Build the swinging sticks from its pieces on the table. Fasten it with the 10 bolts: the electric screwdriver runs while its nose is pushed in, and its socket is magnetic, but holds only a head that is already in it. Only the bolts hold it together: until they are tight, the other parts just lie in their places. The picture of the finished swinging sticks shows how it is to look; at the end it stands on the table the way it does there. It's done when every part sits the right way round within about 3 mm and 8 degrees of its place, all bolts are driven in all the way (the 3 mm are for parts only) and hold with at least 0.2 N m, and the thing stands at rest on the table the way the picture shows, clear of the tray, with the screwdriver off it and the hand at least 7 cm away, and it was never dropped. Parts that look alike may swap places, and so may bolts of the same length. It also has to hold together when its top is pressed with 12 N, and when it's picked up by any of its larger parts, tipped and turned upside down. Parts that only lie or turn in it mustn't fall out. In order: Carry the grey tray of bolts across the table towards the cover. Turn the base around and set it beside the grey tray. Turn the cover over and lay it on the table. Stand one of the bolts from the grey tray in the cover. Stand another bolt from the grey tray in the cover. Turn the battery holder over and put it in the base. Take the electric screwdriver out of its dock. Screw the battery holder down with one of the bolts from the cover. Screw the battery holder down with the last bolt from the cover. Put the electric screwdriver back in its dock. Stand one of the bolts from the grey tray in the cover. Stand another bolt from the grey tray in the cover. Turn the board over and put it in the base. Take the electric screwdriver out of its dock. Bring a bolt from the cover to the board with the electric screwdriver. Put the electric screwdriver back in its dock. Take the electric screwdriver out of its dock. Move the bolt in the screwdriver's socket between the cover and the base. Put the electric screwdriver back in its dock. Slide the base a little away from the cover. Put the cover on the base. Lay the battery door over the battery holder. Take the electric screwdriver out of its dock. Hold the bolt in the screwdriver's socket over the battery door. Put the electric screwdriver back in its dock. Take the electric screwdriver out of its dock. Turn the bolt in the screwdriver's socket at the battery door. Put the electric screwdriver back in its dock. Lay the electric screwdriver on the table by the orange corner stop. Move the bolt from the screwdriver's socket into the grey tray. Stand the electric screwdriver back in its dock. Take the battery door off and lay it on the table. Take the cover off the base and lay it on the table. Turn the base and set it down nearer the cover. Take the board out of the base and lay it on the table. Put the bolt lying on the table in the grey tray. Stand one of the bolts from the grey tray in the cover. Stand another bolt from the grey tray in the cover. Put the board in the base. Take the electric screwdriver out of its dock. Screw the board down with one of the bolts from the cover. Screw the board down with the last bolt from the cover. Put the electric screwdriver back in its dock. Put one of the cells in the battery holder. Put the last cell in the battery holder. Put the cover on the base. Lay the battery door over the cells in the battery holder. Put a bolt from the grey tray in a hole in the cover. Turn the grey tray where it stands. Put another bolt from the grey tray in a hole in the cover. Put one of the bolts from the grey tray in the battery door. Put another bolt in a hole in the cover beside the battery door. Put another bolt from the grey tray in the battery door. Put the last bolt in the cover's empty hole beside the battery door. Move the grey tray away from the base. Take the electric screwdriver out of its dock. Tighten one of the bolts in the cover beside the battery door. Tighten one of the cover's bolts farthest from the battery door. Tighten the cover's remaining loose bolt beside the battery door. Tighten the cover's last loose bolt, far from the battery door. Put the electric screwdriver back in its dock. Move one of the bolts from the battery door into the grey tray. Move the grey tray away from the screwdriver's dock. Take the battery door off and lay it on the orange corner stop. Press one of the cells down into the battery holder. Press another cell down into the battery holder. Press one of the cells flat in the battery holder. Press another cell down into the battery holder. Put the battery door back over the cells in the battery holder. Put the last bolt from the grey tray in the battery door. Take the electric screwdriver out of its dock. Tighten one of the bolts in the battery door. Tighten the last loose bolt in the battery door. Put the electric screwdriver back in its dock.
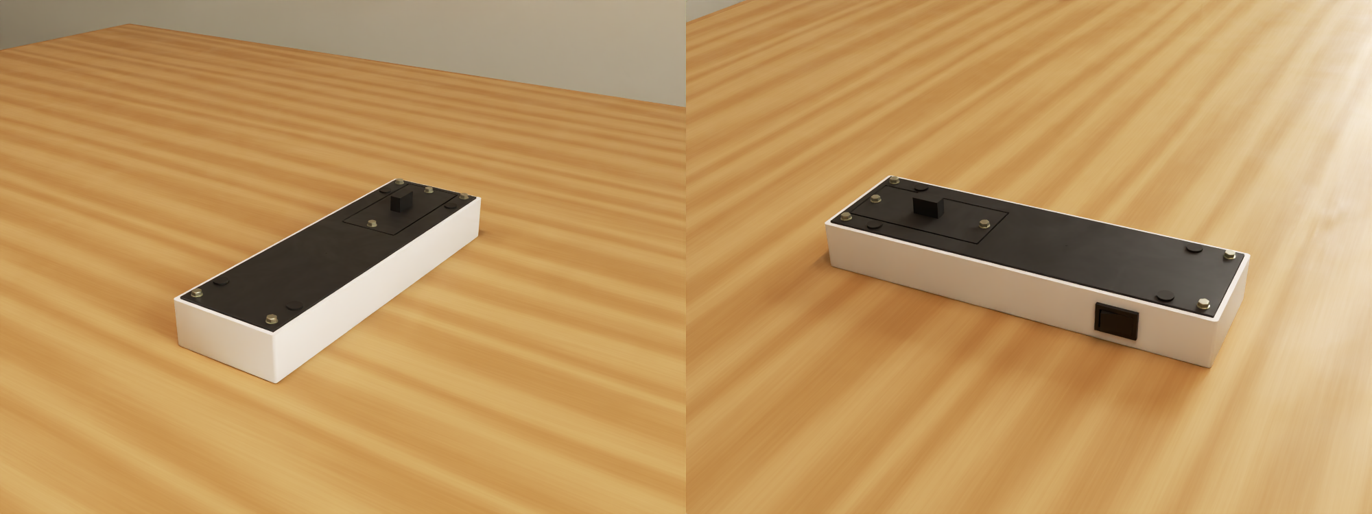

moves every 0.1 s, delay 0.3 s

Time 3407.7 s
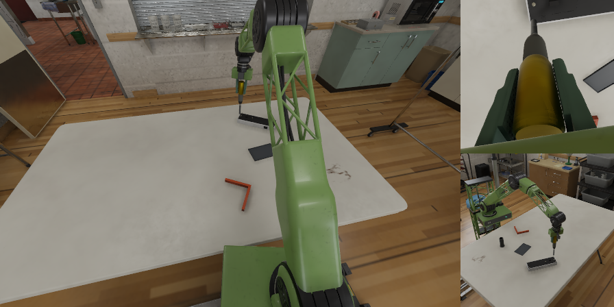C548 R514635494496599485597500476034e531528397 E502548

hold
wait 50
R499500501499500499500
R494503503497501495500
R487507506495501490500
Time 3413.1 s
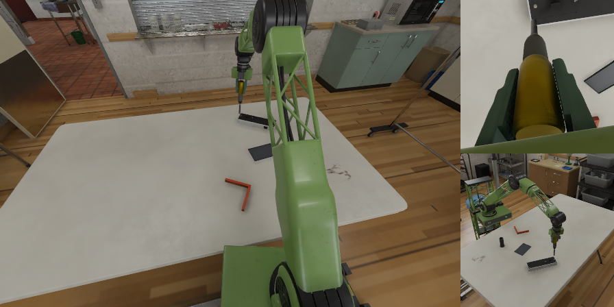C548 R514635494496599485597501476034e531528397 E502548

R481510508493500486500
R479510508492500485500
R482508506493500487500
R487505504495500491500
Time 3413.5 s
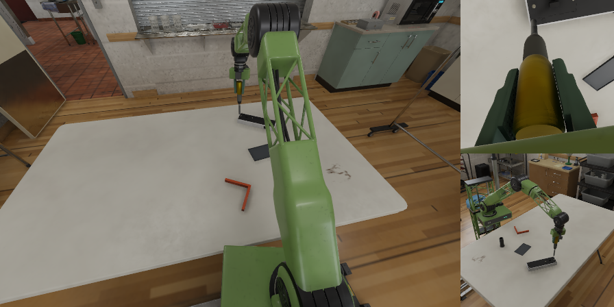C548 R511637496503598481597492476034e526534400 E502548

R492502502498500495500
R496501502
hold
R500499500499500500500
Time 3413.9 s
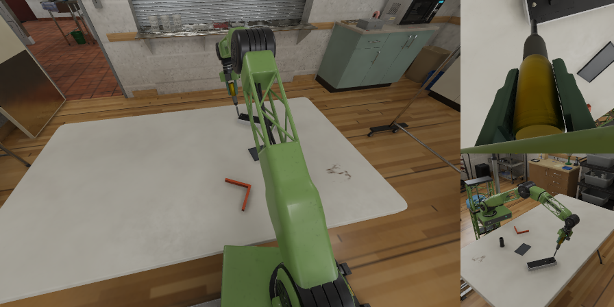C548 R504640498521593471593472478034e515549408 E502548

hold
hold
hold
hold
